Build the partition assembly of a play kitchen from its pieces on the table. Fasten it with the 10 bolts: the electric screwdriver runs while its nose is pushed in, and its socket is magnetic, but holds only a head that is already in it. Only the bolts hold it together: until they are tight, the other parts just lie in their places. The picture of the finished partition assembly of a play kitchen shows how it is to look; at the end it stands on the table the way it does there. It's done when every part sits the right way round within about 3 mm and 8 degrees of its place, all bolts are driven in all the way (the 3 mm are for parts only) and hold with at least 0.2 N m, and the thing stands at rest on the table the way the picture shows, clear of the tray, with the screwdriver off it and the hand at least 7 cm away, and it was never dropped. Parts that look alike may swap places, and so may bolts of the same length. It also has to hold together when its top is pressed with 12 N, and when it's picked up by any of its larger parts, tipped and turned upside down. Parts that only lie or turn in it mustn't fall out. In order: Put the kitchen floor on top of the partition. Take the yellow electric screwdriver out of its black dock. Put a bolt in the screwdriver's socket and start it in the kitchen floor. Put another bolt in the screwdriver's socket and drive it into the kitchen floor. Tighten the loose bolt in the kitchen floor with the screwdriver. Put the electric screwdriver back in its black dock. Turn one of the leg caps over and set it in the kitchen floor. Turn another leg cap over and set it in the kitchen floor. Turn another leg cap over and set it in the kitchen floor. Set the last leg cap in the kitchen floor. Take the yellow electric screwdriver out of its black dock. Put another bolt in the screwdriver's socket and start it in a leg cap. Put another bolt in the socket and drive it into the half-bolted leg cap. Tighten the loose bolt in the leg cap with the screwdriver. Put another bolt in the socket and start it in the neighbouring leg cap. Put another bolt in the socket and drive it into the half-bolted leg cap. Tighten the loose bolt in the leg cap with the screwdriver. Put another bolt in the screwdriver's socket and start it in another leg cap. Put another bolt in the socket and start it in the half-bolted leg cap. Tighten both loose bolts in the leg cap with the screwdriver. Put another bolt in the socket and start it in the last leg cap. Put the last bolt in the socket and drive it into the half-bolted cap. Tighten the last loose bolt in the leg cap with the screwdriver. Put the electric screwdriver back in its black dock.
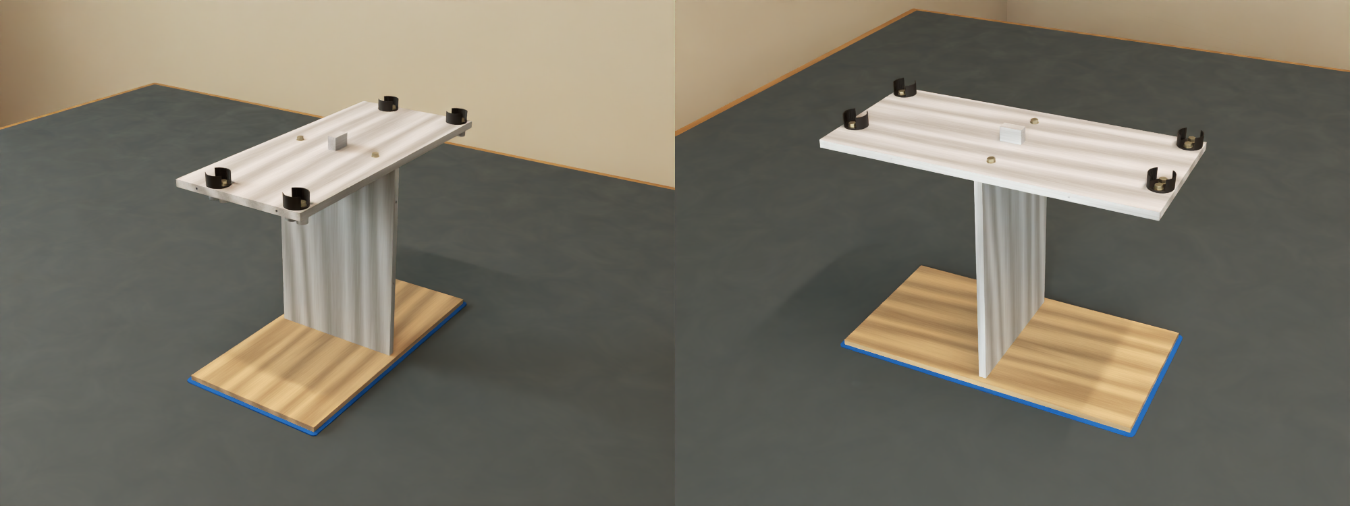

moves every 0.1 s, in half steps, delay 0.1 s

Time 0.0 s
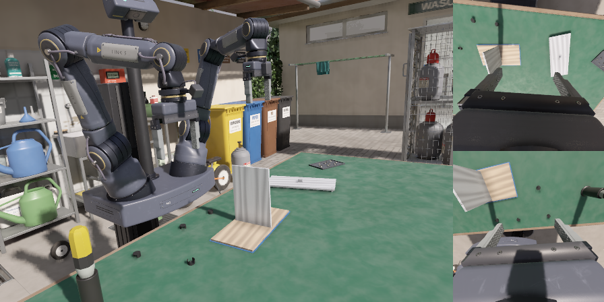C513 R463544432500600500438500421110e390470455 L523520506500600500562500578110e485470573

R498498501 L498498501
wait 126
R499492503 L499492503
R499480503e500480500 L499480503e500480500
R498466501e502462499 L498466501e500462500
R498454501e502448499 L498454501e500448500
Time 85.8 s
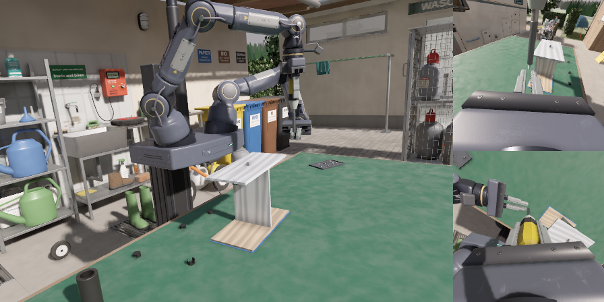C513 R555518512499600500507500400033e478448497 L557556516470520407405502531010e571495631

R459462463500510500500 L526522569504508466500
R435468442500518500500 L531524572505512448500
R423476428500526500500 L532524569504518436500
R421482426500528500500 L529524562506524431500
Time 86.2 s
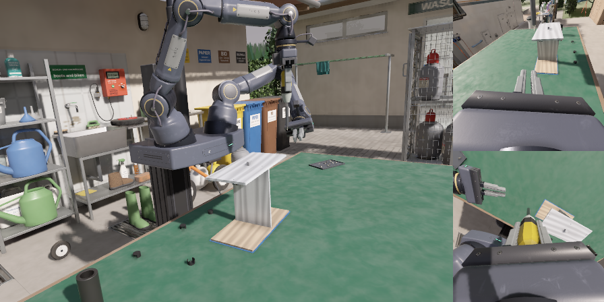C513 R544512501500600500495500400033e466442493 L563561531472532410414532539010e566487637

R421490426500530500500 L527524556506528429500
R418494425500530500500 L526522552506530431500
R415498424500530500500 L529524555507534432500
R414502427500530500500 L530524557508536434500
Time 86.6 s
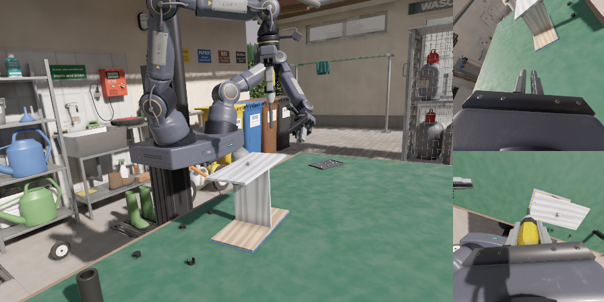C513 R527511485500600500474500404033e450438490 L569566543474550418450566556010e562479639

R416508426498530501500 L530524559509540436500e484480509
R415512422499530503500 L530522557509542438500
R419518427500528500500 L531522556510546440500
R426526435500524500500 L530524557511548442500
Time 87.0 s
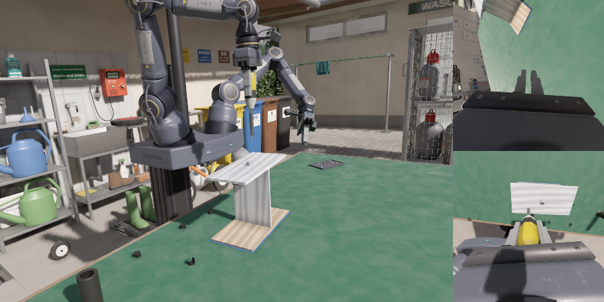C513 R510514470500600500454500411033e436436490 L576571555477567429502573568010e558475640

R442534452500518500500 L530526559512550443500
R466538475 L531524556511552448500
R484536492 L533524554512554450500
R495530498 L533524554513556452500
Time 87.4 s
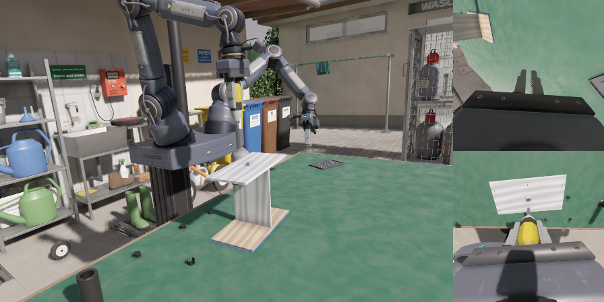C513 R502522463500600500447500415033e433437489 L583577567482580443554556562010e557473640

R497518499 L531524554514558455500
R498506501500502500500 L530526557516560459500
L530526557517564461500
L529526555518564465500
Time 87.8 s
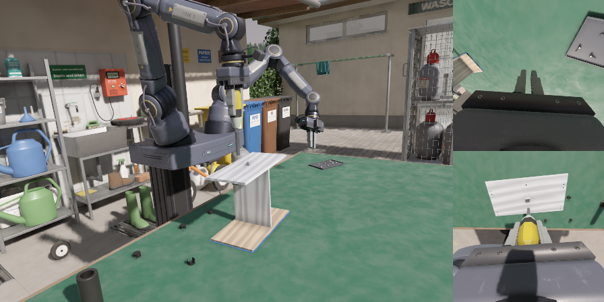C513 R502525463500600500446500416033e434437489 L590583579487590460590528534010e558474639

L528524553519564466500
L528524553520566470500
L529526555519570473500
L529528555521568476500
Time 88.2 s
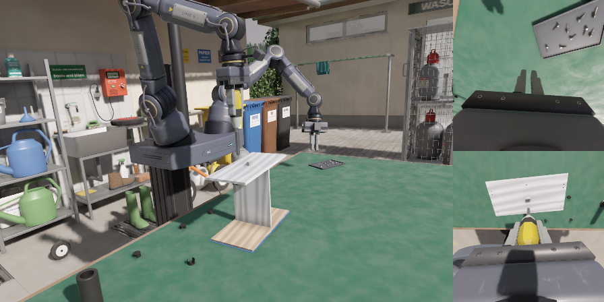C513 R502525463500600500446500416033e434437489 L596588590492597478599505488010e560475638

L530534557522566480500
L531540556520560485500
L529546551517550489500
L520548533510530494500e519540503
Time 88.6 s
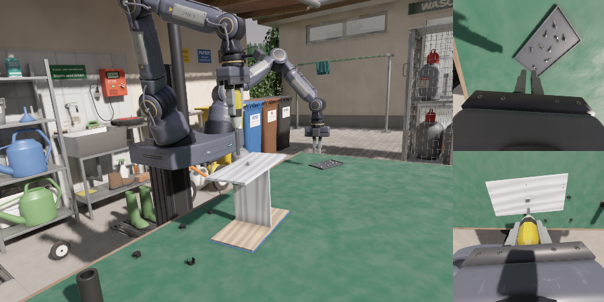C513 R502525463500600500446500416033e434437489 L603597602497600494585499447010e563480637

L509540516505512496500
R496498500 L501530508
L499516503502500499500
hold
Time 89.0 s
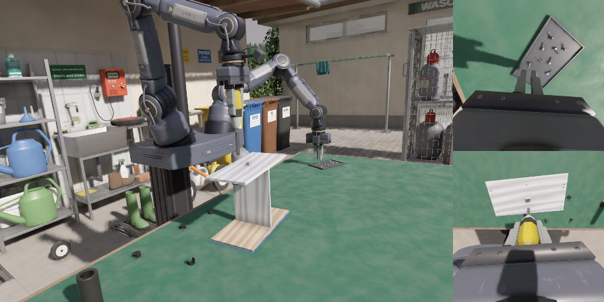C513 R502525463500600500446500416033e434437489 L605604604498600497582499442010e566486637

hold
L498498501
hold
hold
L497498499
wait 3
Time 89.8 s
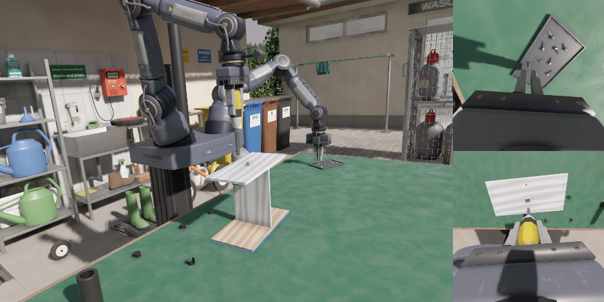C513 R502525463500600500446500416033e434437489 L605604604498600497582500442010e566486637

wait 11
R498498501
R497502499
R497508499
R499510498
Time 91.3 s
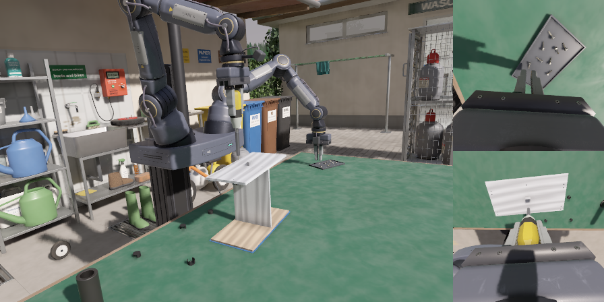C513 R502526463500600500446500416033e434437489 L605604604498600497582500442010e566486637

R500508500
R500506500
R497504499
R497502499
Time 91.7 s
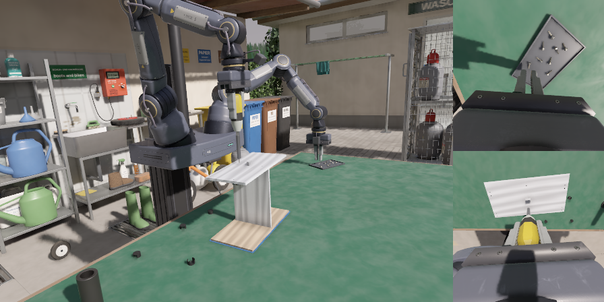C513 R503528462500600500446500416033e436437488 L605604604498600497582500442010e566486637

R498500501
hold
hold
hold
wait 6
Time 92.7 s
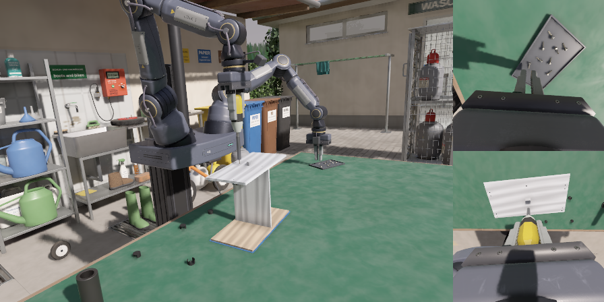C513 R503528462500600500446500416033e436437488 L605604604498600497582500442010e566486637

R496500500
hold
hold
R498498501
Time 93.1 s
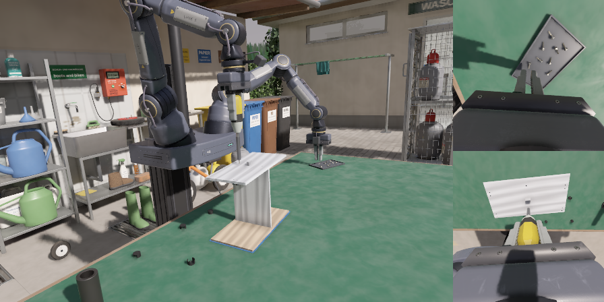C513 R502528462500600500446500416033e436437488 L605604604498600497582500442010e566486637

hold
hold
hold
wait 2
R496498502
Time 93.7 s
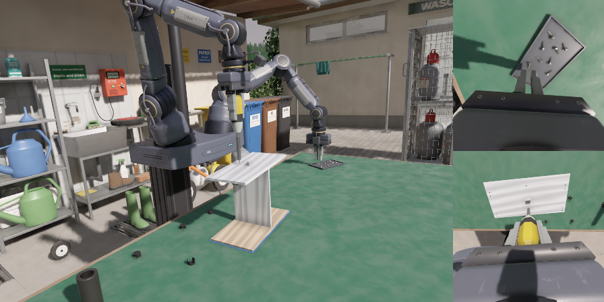C513 R503528463500600500446500416033e436437488 L605604604498600497582500442010e566486637

R494494502
R493494505
R491496506
R493500505
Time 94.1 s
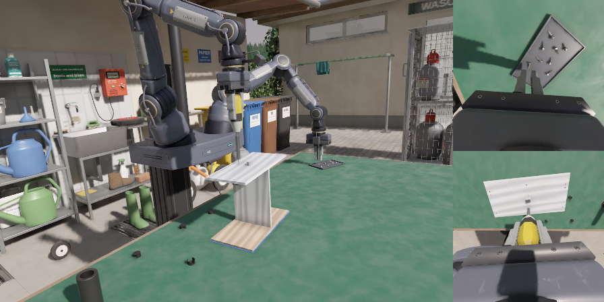C513 R502528463500600500446500416033e435437488 L605604604498600497582500442010e566486637

R496502502
hold
R497502499
hold
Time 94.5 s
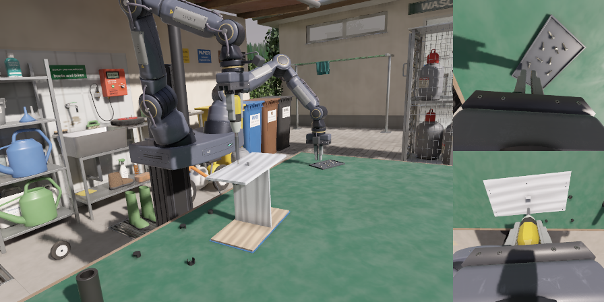C513 R502528464500600500446500416033e435437488 L605604604498600497582500442010e566486637

hold
hold
hold
hold
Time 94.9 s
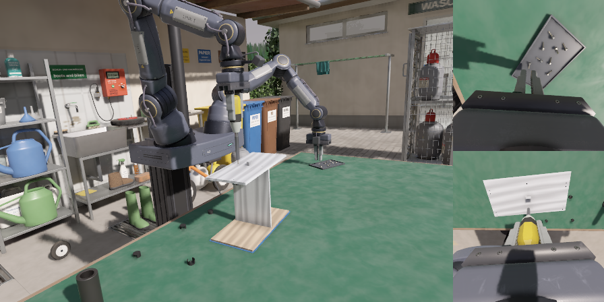C513 R502528463500600501446500416033e435437488 L605604604498600497582500442010e566486637

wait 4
R497500499
R497496499
R497494499
hold
R497498499 L498498501
R496502500
hold
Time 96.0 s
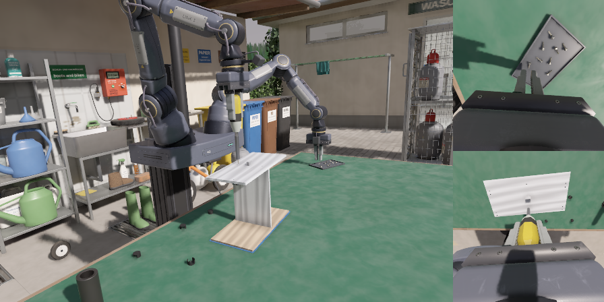C513 R502529463500600500446500416033e435437488 L605604604498600497582500442010e566486637

R496502502
hold
hold
hold
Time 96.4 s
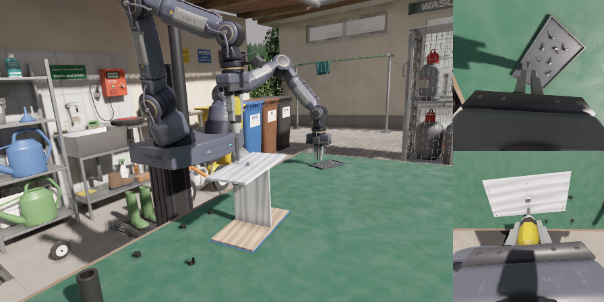C513 R501529463500600500446500416033e435437488 L605604604498600497582500442010e566486637

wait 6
R497500499
R497502499
R497502499
R497502499
R498502501
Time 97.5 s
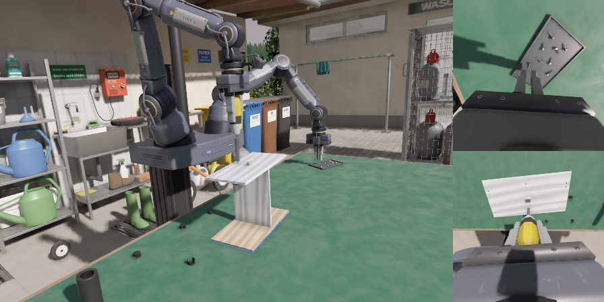C513 R502530463500600501446500416033e435437488 L605604604498600497582500442010e566486637

R496502502
hold
hold
hold
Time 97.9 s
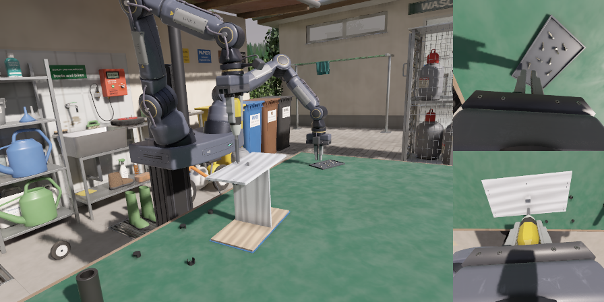C513 R501530463500600500446500416033e435437488 L605604604498600497582500442010e566486637

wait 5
R497500499
R497502499
R498504501
R498506501
R498506501
R497506499
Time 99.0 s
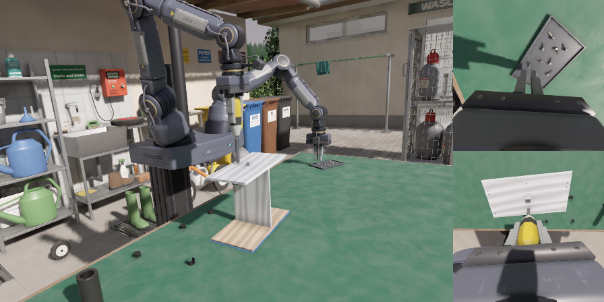C513 R502531463500600500446500416033e436437488 L605604604498600497582500442010e566486637

R497506499
hold
hold
R496506500
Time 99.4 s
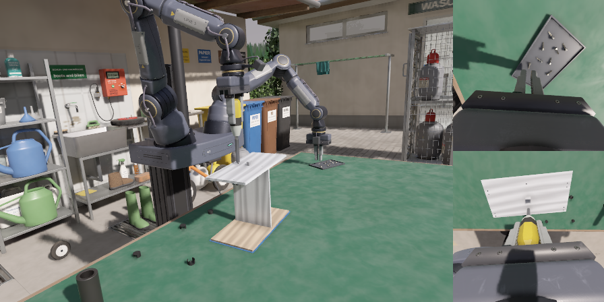C513 R502531463499600500446500416033e436437488 L605604604498600497582500442010e566486637

hold
R498506501
hold
hold
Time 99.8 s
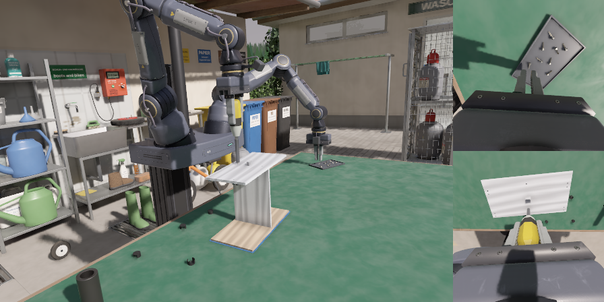C513 R502531463499600500446500416033e436437488 L605604604498600497582500442010e566486637

R497504499
R497500499
R497498499
hold
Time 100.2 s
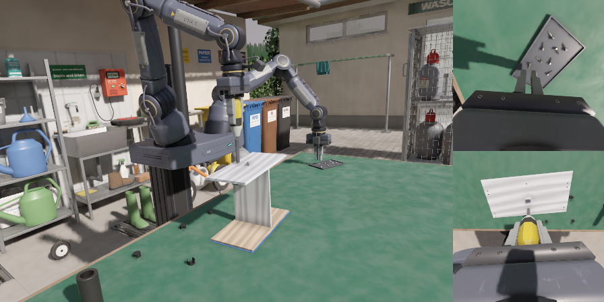C513 R502531463499600501446500416033e436437488 L605604604498600497582500442010e566486637

R496500502
hold
hold
hold
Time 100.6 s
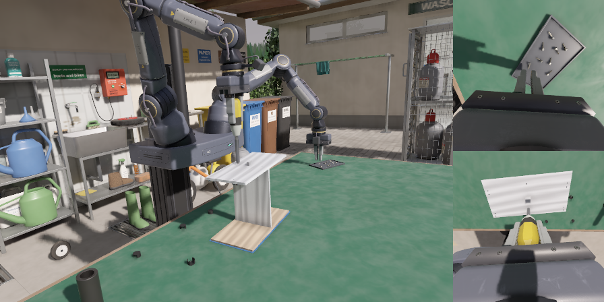C513 R502531463500600500446500416033e436437488 L605604604498600497582500442010e566486637

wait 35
L498500501500502500500
L500508500500508500500
L501516502499512498500
L498518501499510498500
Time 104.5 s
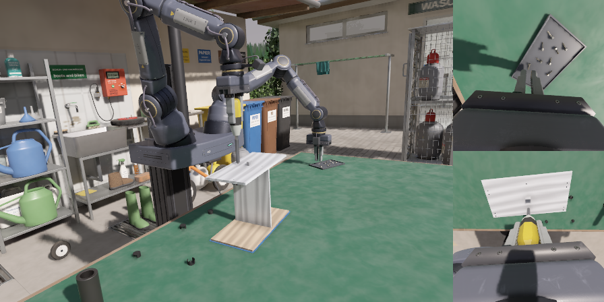C513 R502531463500600500446500416033e436437488 L605606604498600497579499439010e566488637

L496516502
L497514499
L497512499
L497508499
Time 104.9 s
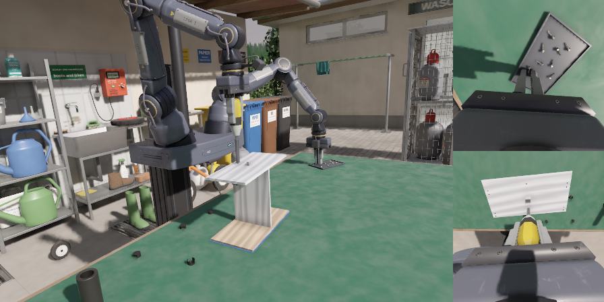C513 R502531463500600500446500416033e436437488 L605609604499600497578499437010e567490637

L498504501
hold
L498500501500500500490
hold
hold
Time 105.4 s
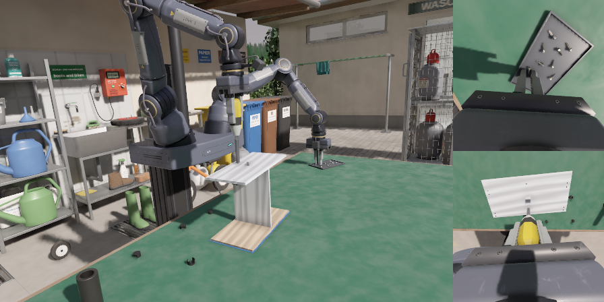C513 R502531463500600500446500416033e436437488 L605610604498600497578499437010e568491637

hold
hold
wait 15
R497500499 L498498501
R498492501 L498486501
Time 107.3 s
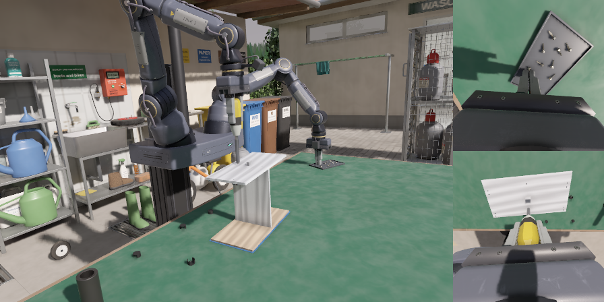C513 R502531463500600500446500416033e436437488 L605610604499600497578499437002e567490637

R498484501 L497472497498498501500
R498470501 L487454484496488502500
R500462504500498500500 L475444469491474506500
R510460513500496500500 L467448451486456508500
